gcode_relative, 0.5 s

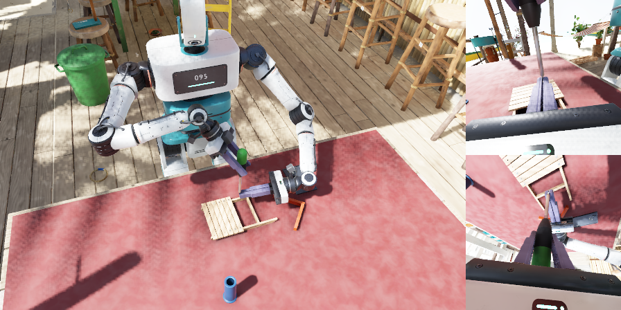R 457 66 258, 37 52 -77, -82 58 -1, 35. L 452 65 102, -17 -97 -14, -98 17 0, 2. Base. Camera 1231 -249 1186, -66 23 -72, 32 95 1

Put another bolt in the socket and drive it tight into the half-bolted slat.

T1 G91 G1 X-1.6 Y1.1 Z-0.8 A0.0 B0.0 C9.4 S0.0
T2 G91 G1 X1.6 Y-0.6 Z-0.3 A-0.1 B0.0 C-9.0 S0.3
